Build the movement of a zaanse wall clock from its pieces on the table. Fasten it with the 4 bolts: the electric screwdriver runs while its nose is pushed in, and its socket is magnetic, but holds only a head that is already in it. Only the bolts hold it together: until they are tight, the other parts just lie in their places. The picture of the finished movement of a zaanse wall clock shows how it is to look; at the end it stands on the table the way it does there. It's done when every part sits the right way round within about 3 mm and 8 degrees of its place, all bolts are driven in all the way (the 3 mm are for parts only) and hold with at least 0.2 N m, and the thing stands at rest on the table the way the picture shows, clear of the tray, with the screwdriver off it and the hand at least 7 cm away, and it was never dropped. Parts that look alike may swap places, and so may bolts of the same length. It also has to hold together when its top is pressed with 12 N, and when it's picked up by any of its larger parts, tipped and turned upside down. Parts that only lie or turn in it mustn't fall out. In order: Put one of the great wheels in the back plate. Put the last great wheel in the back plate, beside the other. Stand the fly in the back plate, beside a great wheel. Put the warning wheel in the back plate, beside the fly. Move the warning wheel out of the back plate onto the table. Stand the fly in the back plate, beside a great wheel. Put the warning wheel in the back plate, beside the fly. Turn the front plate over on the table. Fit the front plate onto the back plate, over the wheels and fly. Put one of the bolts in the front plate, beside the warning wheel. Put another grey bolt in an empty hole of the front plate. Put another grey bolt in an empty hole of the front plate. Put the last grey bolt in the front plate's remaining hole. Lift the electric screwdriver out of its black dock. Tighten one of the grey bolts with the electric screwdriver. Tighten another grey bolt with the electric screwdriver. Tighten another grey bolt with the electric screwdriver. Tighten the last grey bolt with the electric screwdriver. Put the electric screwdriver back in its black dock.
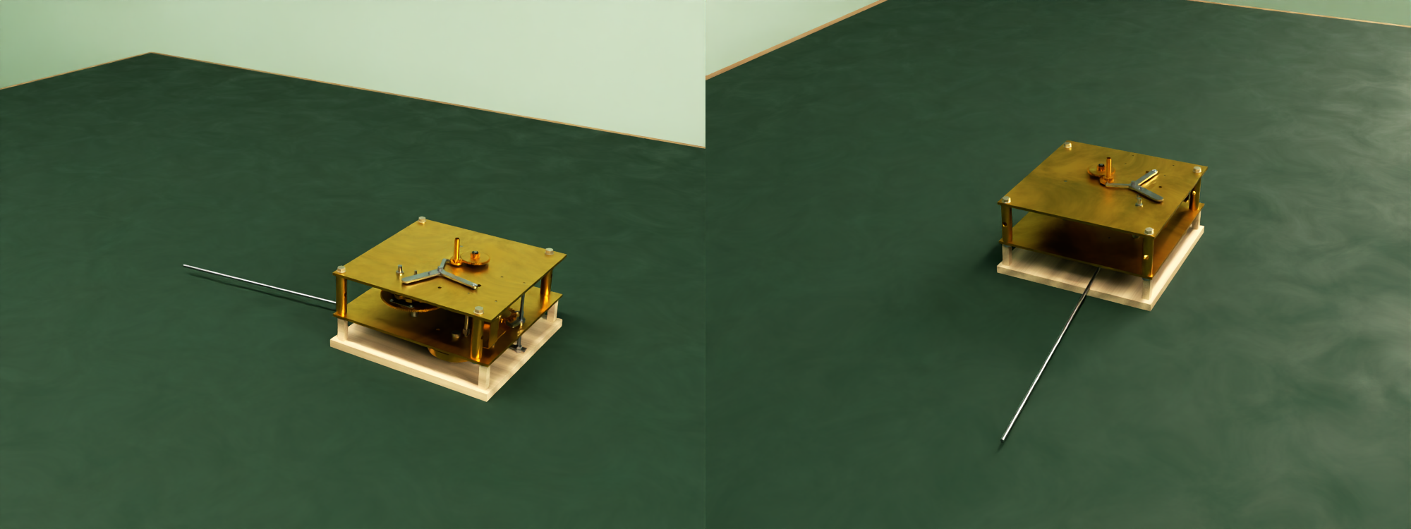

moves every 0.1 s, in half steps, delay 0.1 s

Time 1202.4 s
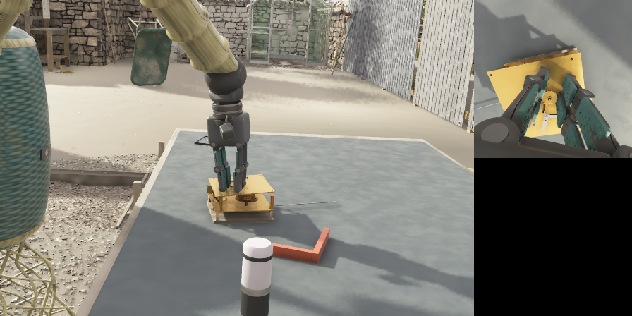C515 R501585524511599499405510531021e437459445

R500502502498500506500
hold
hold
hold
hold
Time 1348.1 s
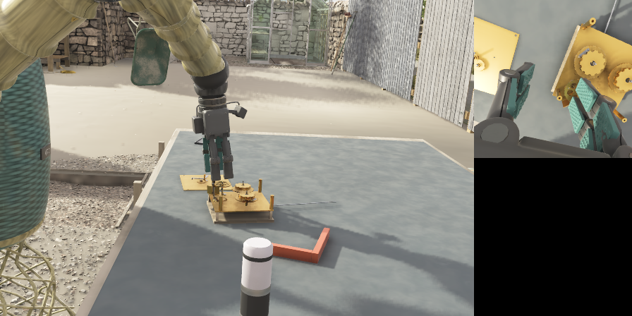C515 R492585548512599503526500403065e455481440

R500498500
hold
R500500500
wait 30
R500502500
hold
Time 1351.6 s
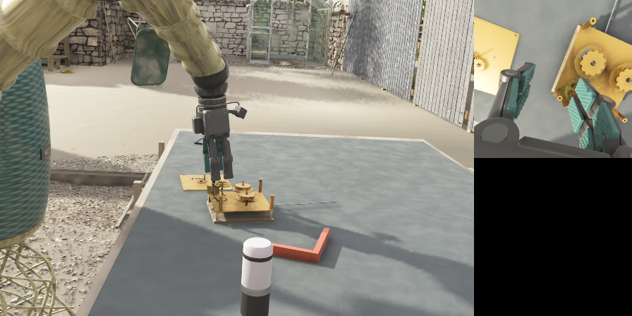C515 R492585548512599503526500403060e455481440

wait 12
R500502500
hold
hold
hold
hold
hold
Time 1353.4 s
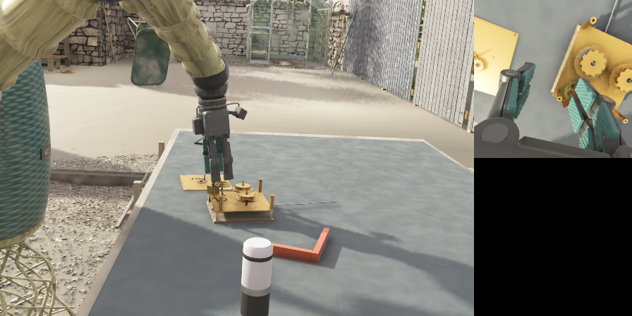C515 R492585547512599503526500403060e455481440

hold
hold
hold
hold
hold
hold
hold
hold
R500502500
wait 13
R500502502500502500500
R500502502500504500500
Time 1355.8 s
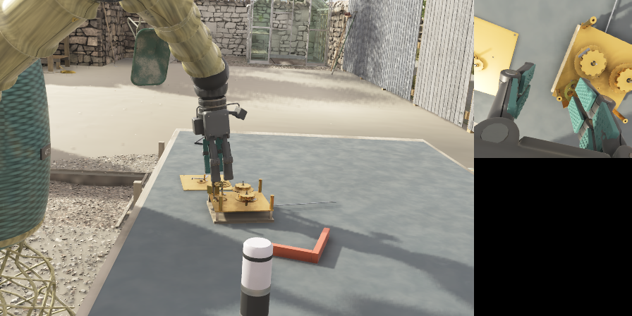C515 R492585547512599503526499403060e455481440

hold
hold
R500502500502500500500
hold
hold
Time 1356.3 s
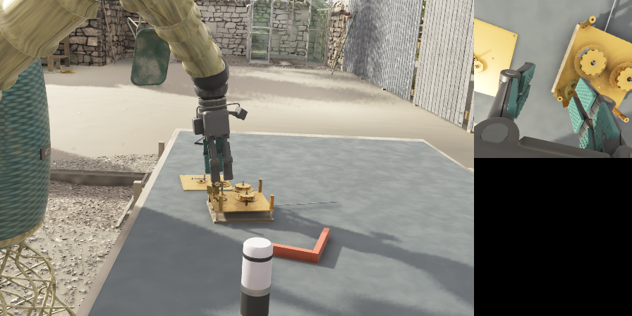C515 R492586548512599502524499403060e455481440

hold
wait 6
R500502502500500500500
R500502502498500500500e504506502
hold
hold
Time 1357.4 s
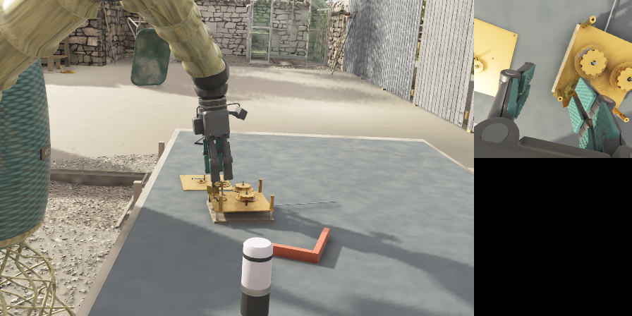C515 R492586548512599501524498403060e455481441

hold
hold
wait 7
R500500500
R500496500
R500494502
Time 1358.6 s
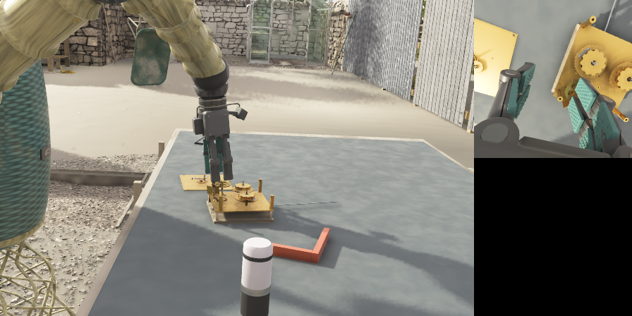C515 R492586548512599501524499403060e455481440

hold
R500498500
hold
hold
hold
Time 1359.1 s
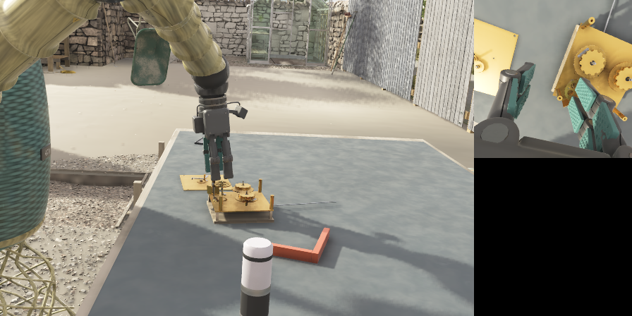C515 R493585548512599502524499403060e455481440

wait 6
R500500500500500500504
R498498498
R495496492500500498504
R489496483502500498500
R482496471502498498507
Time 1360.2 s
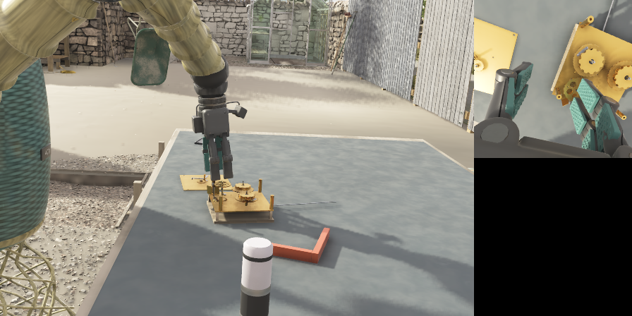C515 R492584547512599502524499403065e454481439

R477496460502498496500
R473498456502498496504
R473500458502498496500e470506450
R479500463
R486500473500500498500
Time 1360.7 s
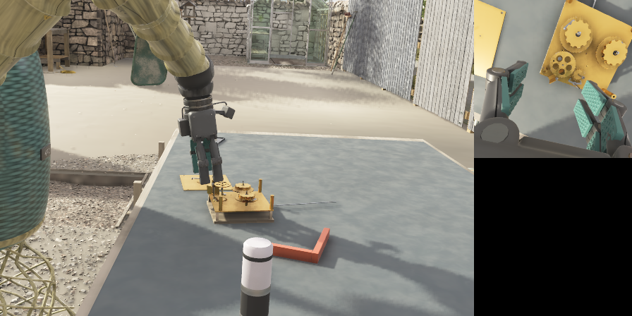C515 R486584536516599504526500403078e447481427

R489500485
hold
R500500498500500500506
R500500500
hold
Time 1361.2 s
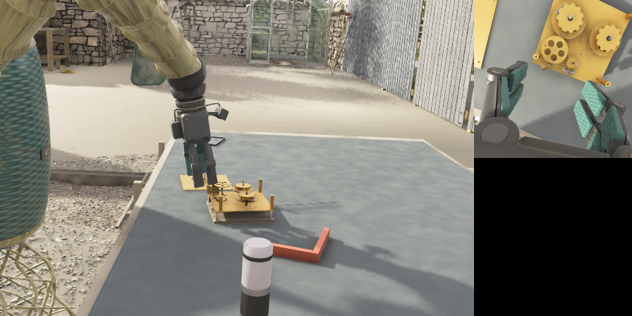C515 R484584532517598504526500403078e443481423

R500500502500500500496
hold
hold
hold
hold
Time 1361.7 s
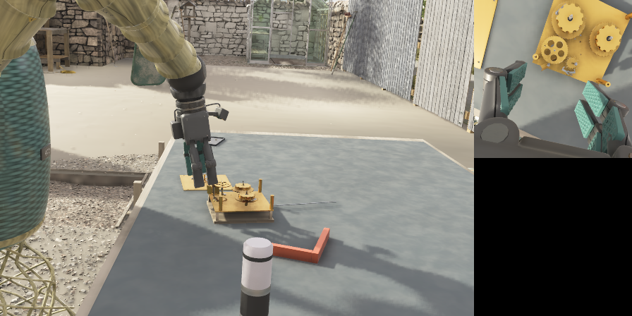C515 R484584532517598505526500403080e444481423

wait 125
R498496500
R498490502500502500500
R500482506500510502503
R499480514502520502503
R498482524504530504492e506486522
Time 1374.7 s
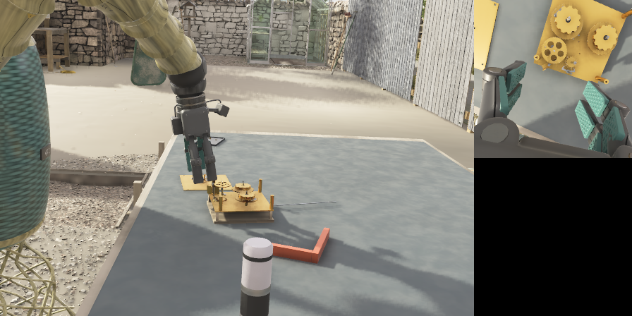C515 R483581533516599504520501402083e443480424

R498486532506542506500
R499492536507552508489
R497498540507556508500e514474549
R497500542506558506496
R497500540506558506500e510476553
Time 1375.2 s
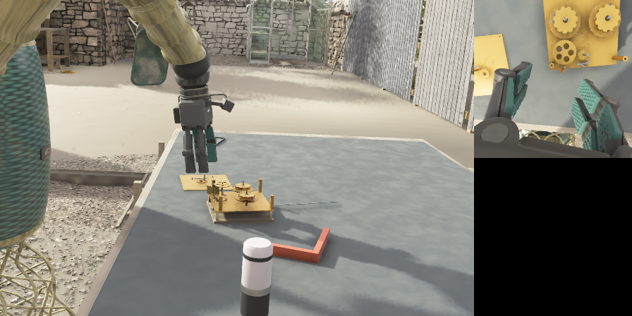C515 R483579543512599503475506403064e445473434

R495498542506558506495
R495498542504558506500
R495500542504558506496e506476556
R497500542504558506500
R499500540504558506496
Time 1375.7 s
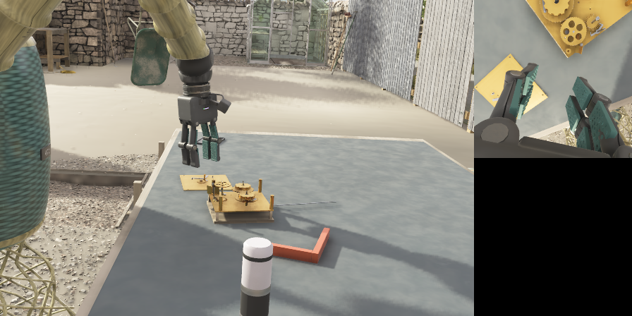C515 R482579554509600502427507433053e447466449

R497500540502560506500
R495498542502560506495e500478558
R497498542502558506500
R499500540502558506496
R497502540500558504500
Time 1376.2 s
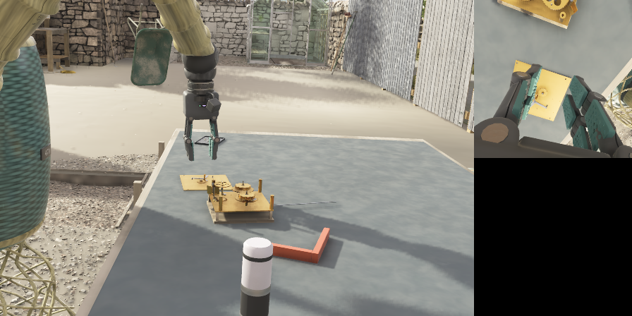C515 R481579566503600501401503483039e447459466

R497508540500554504497
R496518534500546504500e502492554
R498530526500534502500
R499540516500522502500
R499540508500514500500
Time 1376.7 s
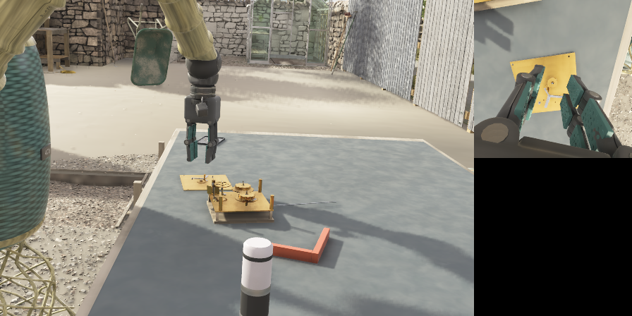C515 R480584575500600500404500526035e446455483

R498534502
R498522500502500500503
R500508500500498500503
R500502500500500500495
hold
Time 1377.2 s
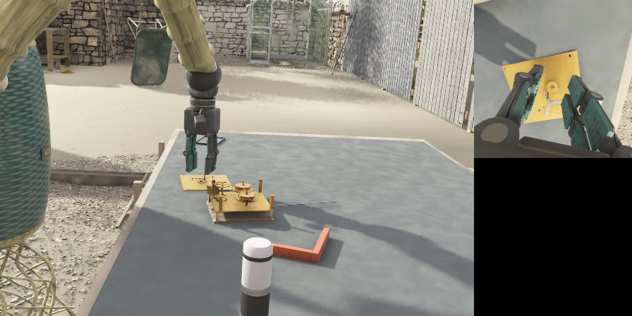C515 R480591575500600500405500530038e448457488

R500500500
hold
hold
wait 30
R498506500
R496516500500498502503
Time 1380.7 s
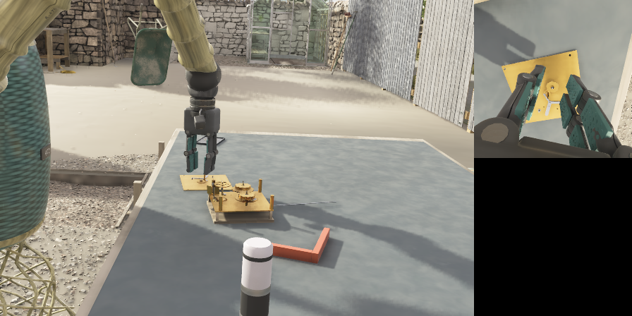C515 R480591575500600500405500530034e448457488

R496524500500498502503
R498528500502500500494e514514503
R496528500502500500500
R498524500
R498516502
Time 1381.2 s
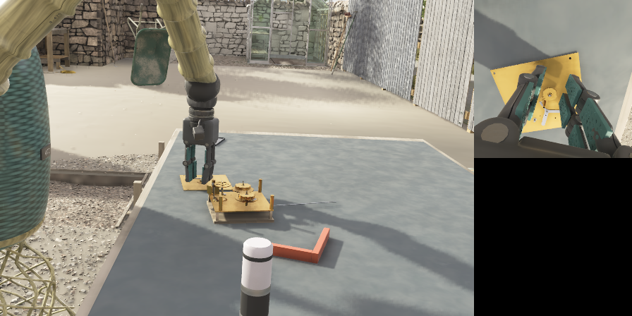C515 R479598575499600501404499529032e452460490

R498508500
hold
R500500500
hold
hold
hold
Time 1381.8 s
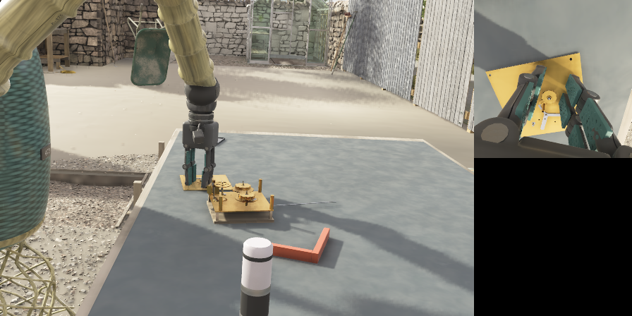C515 R479600576499600501404499529031e452460491

hold
R500500500
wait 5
R500502500
hold
R500502500
R500502500
R500502500
R500502500
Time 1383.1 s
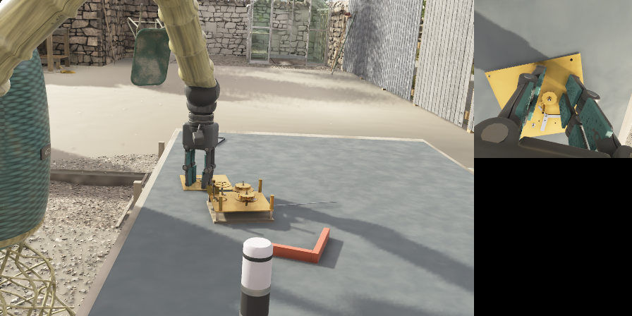C515 R479600575499600501404499529031e453461491

R500500500
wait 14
R500502500
hold
hold
hold
hold
hold
hold
hold
hold
hold
hold
hold
hold
hold
R500504500
hold
hold
hold
hold
hold
hold
hold
hold
hold
hold
hold
R500504500498500502479
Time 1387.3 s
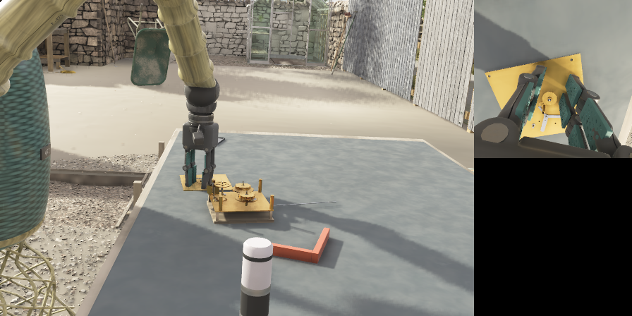C515 R479600575499600501404499529031e453461491

hold
hold
R500502500500500500500
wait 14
R500498500
R500490500
R500476500
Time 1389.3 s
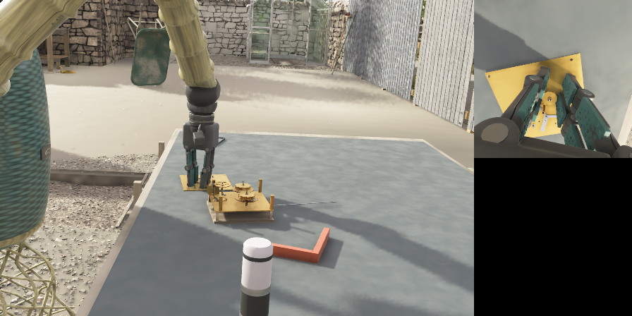C515 R479600575499600501404499529021e453461491

R498464500
R498458502
R500462502
R500470502
R500480502
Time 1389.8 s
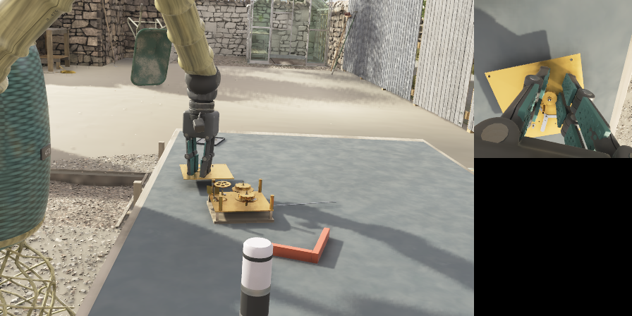C515 R479592575499600500404499529021e449457488

hold
hold
hold
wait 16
R500496498
R502488494
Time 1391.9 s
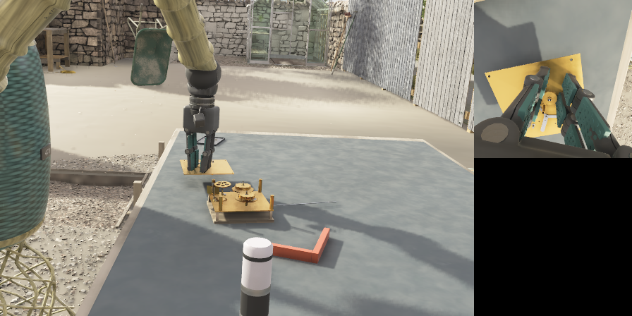C515 R479589576499600500404498529021e448457487

R505478488
R510466475e491496461
R515458463
R520460450
R526466442
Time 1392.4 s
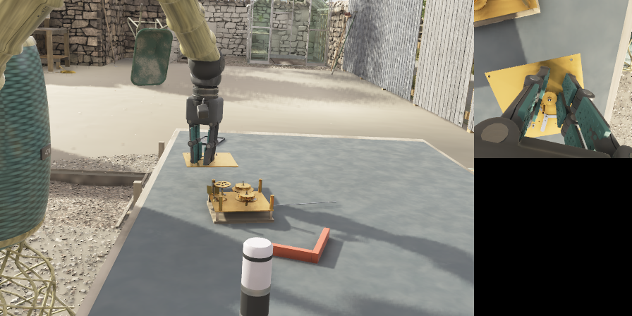C515 R482582569499600501404499529021e446455479

R531480432
R535490425e491508436
R535496423498500498500
R534498421e488512441
R532498421
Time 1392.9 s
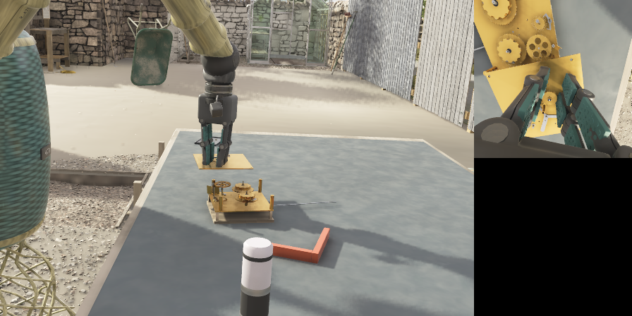C515 R491578549499600500404499529021e443456461

R534498421
R531502432500502498500e492514450
R526506442
R521510456
R514510471
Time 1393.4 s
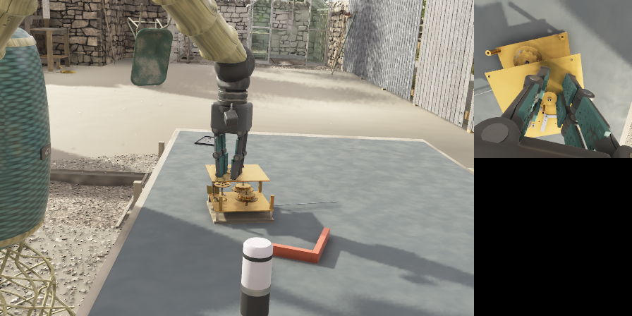C515 R500580529500600500405500530021e440460446

R507508487
R502508498
hold
R498500500
hold
